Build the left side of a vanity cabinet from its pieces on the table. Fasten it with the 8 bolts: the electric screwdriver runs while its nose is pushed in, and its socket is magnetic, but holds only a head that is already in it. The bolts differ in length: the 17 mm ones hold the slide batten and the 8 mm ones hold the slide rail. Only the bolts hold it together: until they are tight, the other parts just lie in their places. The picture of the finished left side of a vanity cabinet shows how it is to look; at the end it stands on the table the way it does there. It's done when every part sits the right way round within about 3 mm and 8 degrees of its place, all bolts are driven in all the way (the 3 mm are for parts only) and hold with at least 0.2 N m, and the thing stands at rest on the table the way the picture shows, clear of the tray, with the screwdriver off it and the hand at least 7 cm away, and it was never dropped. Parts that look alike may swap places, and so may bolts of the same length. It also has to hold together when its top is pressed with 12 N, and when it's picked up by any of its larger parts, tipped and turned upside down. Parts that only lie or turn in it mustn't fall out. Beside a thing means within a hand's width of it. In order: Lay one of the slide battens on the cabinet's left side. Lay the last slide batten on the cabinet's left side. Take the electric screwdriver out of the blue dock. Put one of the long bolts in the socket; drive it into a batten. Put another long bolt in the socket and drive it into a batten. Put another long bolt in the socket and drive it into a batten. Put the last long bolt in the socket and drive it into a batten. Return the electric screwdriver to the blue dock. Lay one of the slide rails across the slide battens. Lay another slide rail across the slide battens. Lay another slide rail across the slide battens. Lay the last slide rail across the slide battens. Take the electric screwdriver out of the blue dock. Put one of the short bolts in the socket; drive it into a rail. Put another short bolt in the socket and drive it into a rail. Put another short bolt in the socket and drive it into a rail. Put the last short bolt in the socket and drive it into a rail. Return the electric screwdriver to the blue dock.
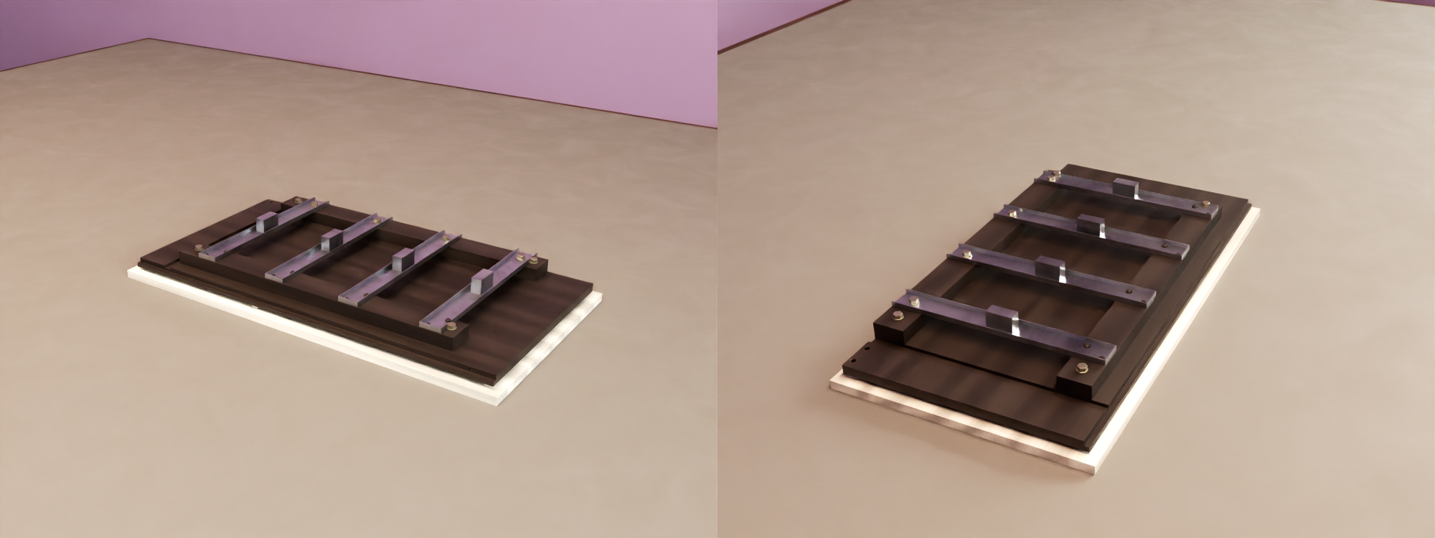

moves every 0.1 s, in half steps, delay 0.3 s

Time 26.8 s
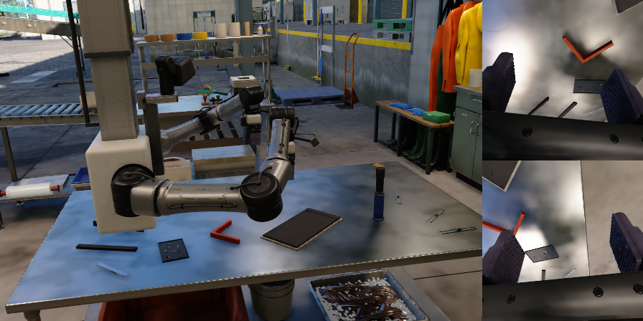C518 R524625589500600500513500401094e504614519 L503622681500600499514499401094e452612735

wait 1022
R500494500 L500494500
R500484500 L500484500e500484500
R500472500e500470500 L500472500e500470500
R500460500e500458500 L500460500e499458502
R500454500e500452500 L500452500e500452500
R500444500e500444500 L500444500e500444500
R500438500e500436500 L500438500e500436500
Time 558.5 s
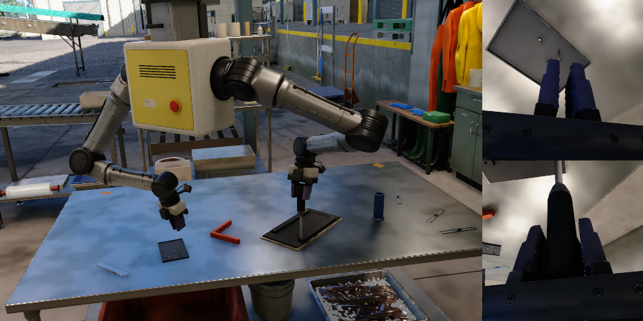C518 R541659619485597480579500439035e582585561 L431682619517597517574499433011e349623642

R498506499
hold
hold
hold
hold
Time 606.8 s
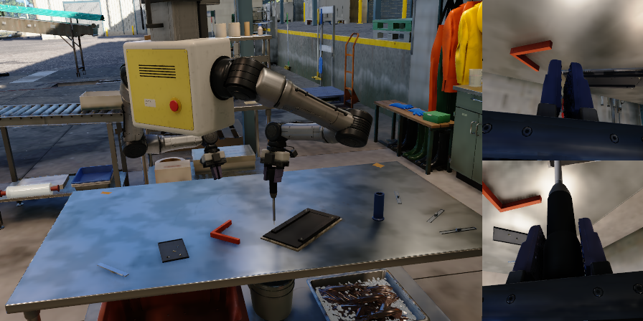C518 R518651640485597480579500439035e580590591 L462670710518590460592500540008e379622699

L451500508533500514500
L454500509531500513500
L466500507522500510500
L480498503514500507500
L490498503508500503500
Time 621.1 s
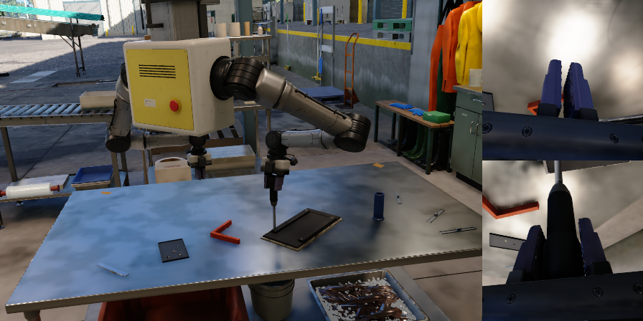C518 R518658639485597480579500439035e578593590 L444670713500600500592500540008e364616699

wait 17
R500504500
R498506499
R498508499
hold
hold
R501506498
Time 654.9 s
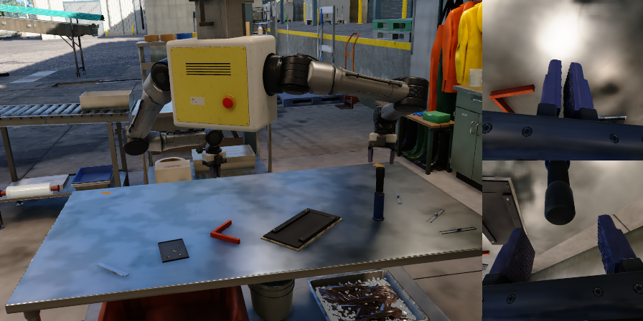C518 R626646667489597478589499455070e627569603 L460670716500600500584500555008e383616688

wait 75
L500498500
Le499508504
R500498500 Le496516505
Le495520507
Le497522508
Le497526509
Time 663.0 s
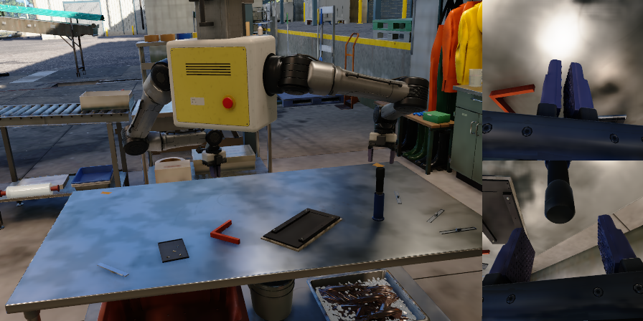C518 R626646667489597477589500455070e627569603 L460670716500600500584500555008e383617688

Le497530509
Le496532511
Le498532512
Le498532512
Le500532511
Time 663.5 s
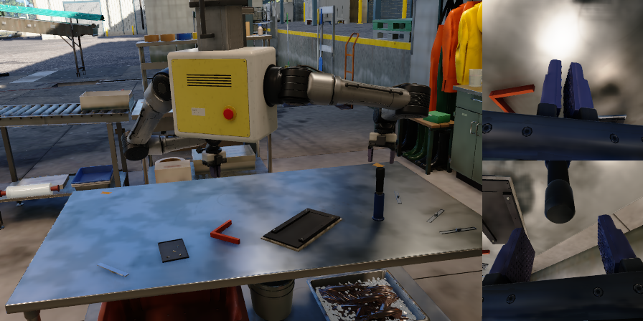C518 R626646667489597478589500455070e628574600 L460670716500600500584500555008e382623690

Le500532511
Le500528511
Le500526511
R500502500 Le501522509
L500502500e502520507
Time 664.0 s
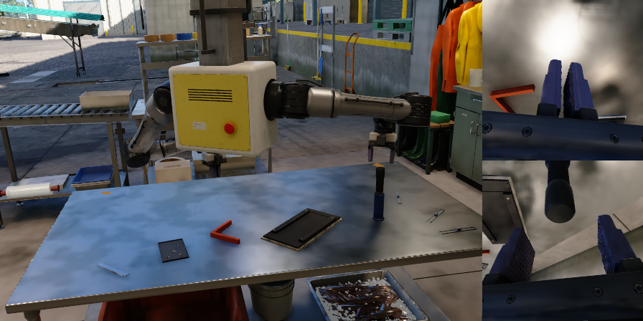C518 R626646667489597478589500455070e629581598 L460669716500600500584500555008e382632693

hold
hold
hold
hold
hold
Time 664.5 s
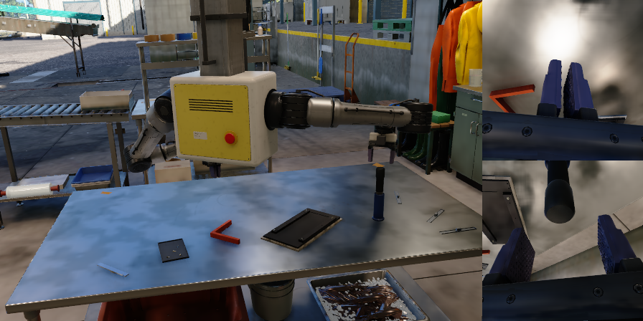C518 R626646667489597477589500455070e629586597 L460670716500600500584500555008e382638695

hold
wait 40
R501496504502500501486
R500488511504498499500
R502472524508496496500
R503454539512496496500
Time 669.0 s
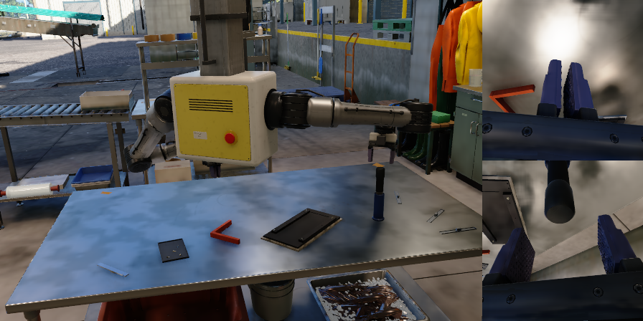C518 R626646667489597478589500455070e629586597 L460670716500600500584500555008e382637695

R504440550515496493500
R504434554516494491500
R504434554517492493500
R503436552517494493500
R504446544513496492500
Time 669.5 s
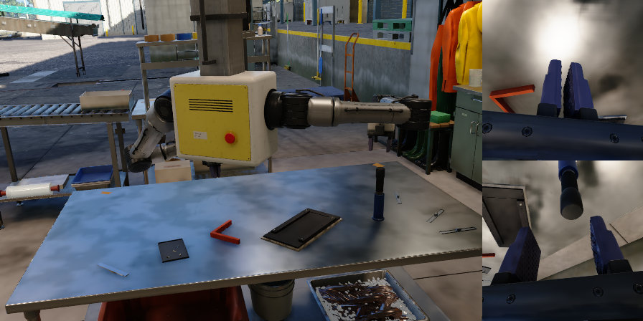C518 R627634676494599487591500458056e629583600 L460670716500600500584500555008e382637695

R502462530510496495500
R500478517
R500492506503500499500
hold
hold
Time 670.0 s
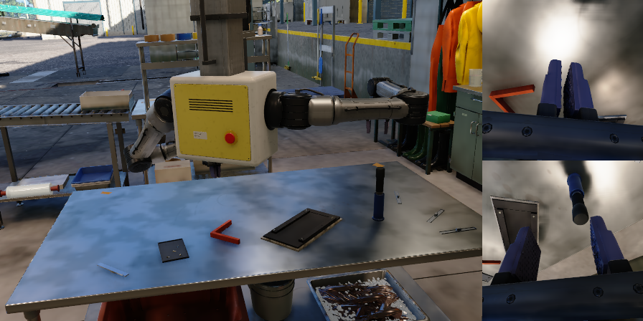C518 R627620688500600500593500463056e629579606 L460670716500600500584500555008e382637695

R500500500
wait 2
B501498501
B506491505
B514481511
B521469518
B527459523
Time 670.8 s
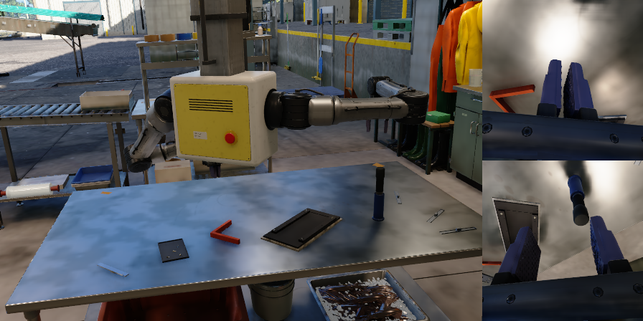C518 R627620688500600500593500462056e629579607 L460670716500600500584500555008e382637695

B531452527
B531449529
B530449528
B527452526
B522458523
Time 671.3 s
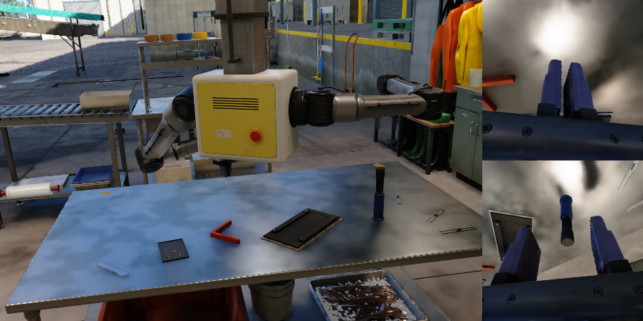C518 R643620701500600500595500469056e650579620 L474670718500600500579500561008e397637691

B517467518
B511478512
B504490505
hold
hold
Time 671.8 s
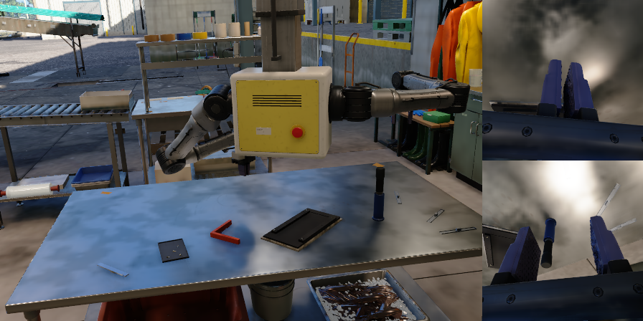C518 R663620718500600500598500478056e677579638 L493670718501600500573500568008e419637685

hold
hold
hold
hold
hold
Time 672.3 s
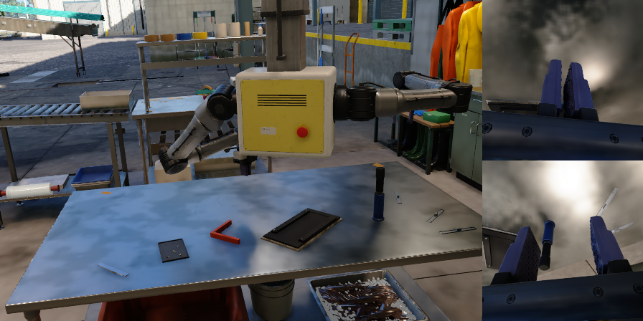C518 R663620720500600500598500479056e679579640 L493670719500600500573500569008e420637684

hold
hold
hold
hold
hold
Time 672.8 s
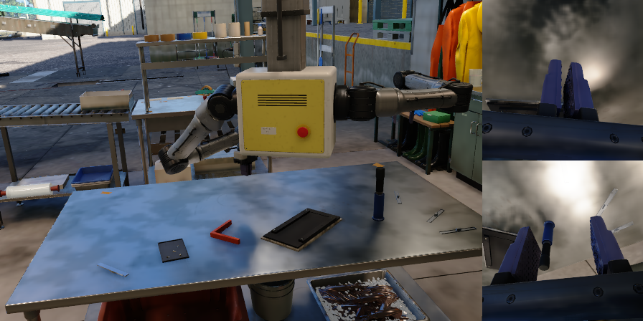C518 R664620720500600500598500479056e679579640 L494670718500600500573500568008e421637684

R500506500
R500518500
R500538500
R500564500
R500582500
R500590500
R500590500
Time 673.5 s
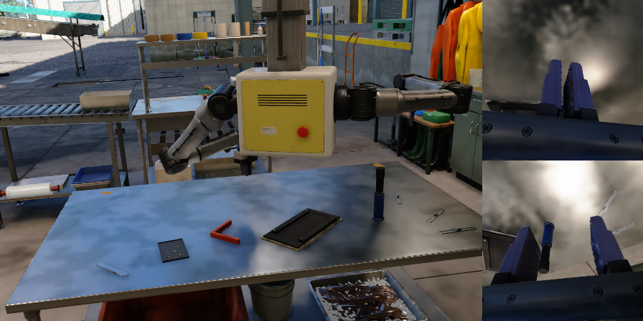C518 R664624720500600500598500479056e679580640 L494670718500600500573500568008e421637684

R500592500
R499594502e492530510
R499594502
R500590500
R500590500
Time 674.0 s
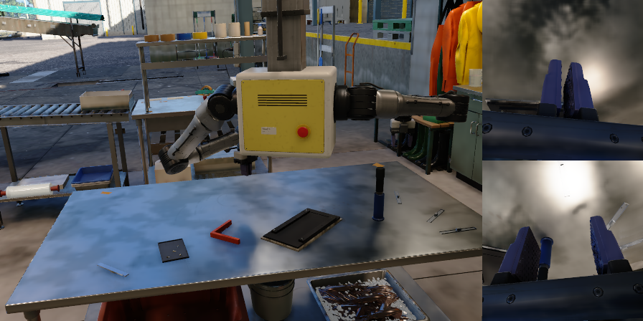C518 R664648720500600500598500479056e678590640 L494670718500600500573500568008e421637684

R500592500
R500592500
R500590500e479536518
R501586498
R501572498
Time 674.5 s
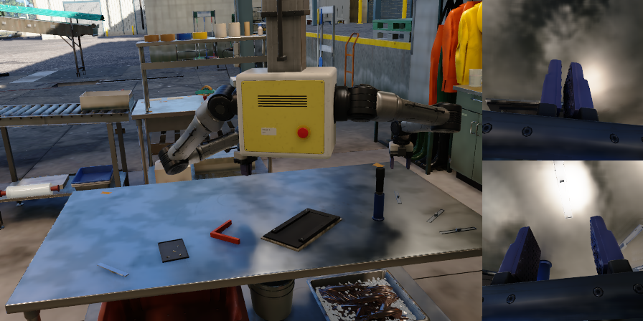C518 R664674720500600500598500479056e674600644 L494670718500600500573500568008e421638684

R498552499
R500528500
R500510500
hold
hold
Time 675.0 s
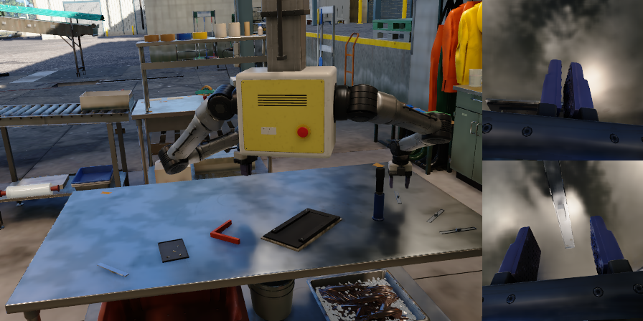C518 R664695720500600500598500479056e669610648 L494670718500600500573500568008e421638684

hold
hold
R502500501
hold
hold
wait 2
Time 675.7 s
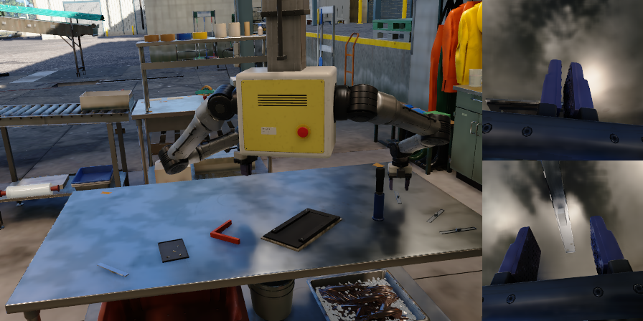C518 R664696720500600500598500479056e668610648 L494670718500600500573500568008e421638684

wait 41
R500502500500500500483
R498510499
R498520499
R497532501
R497538501
R497534501
R500526500
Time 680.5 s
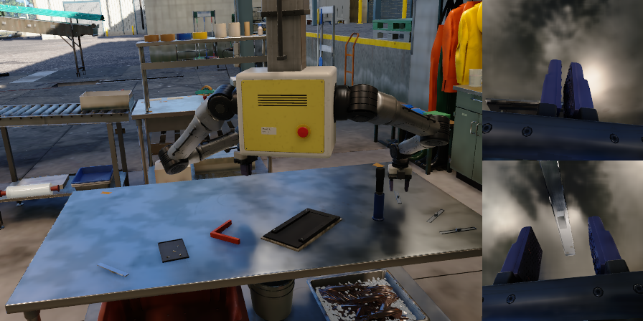C518 R664698720500600500598500479048e668612649 L494670718500600500573500568008e421638684

R500516500
R500508500
hold
hold
R500500500500500500461
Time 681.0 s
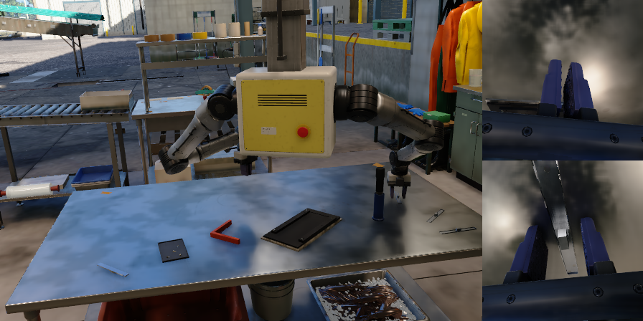C518 R663706720500600500598500479039e664616651 L494670718500600500573500568008e421638684

hold
hold
hold
hold
hold
hold
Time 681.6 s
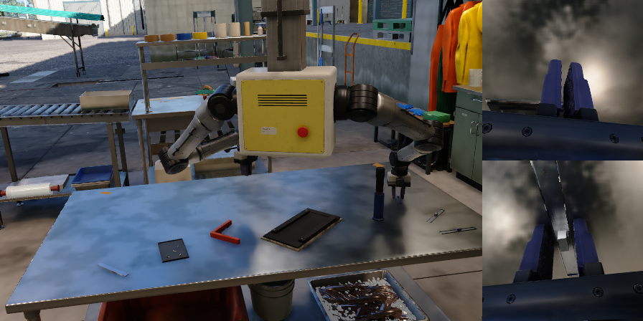C518 R664706720500600500598500479021e664616651 L494670718500600500573500568008e421638684

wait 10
R500496500
R500488500
R500476500
R500460500
R497452497500496500500e523468489
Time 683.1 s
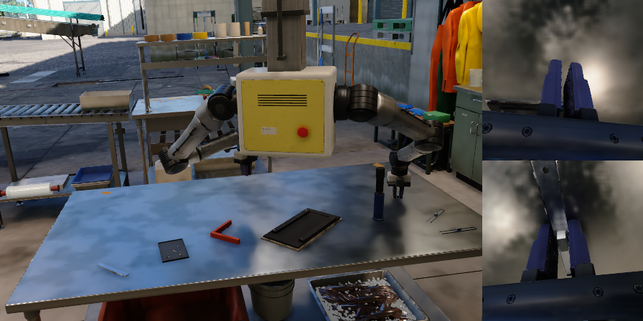C518 R663706720500600500598500479016e664616651 L494670718500600500573500568008e421638684

R486452493500488500500
R474456489500480500500
R462462482500470500500
R455466478499464502500
R454468480499464502500
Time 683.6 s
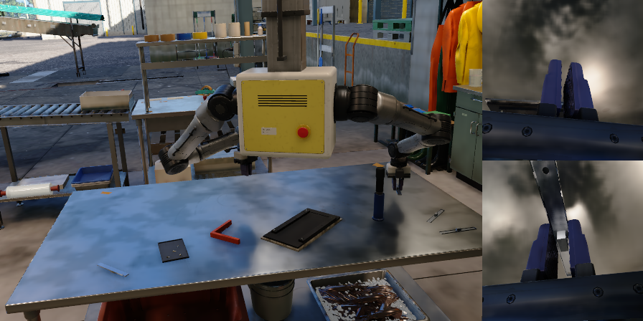C518 R661695719501600501599499485016e669610648 L494670718500600500573500568008e421638684

R456470480500464500500
R454470480500462500500
R454472480500462500500
R459472479500464500500
R458470481500464500500
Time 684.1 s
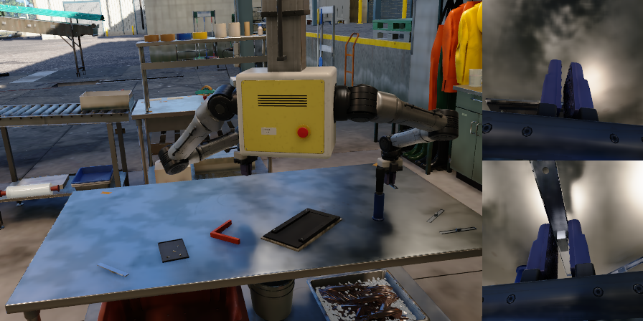C518 R649685714500600501598499518016e673605644 L494670718500600500573500568008e421638684

R458472481498464499500e504482501
R460472482497464501500
R459472484499462502500
R460474482500462500500
R462474482500464500500
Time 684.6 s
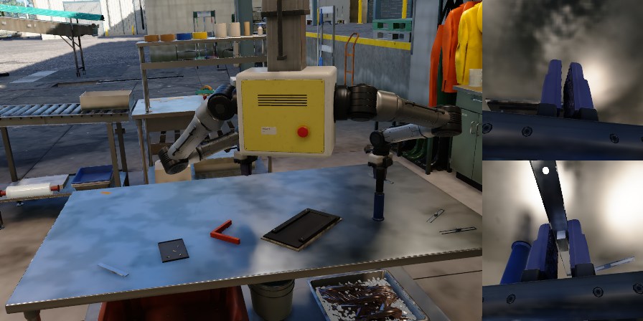C518 R637677708501600501586499551016e675601642 L494670718500600500573500568008e421637684

R461474484500464500500
R463476485500464500500
R464476483500462500500
R465476484500462500500
R465476484500464500500
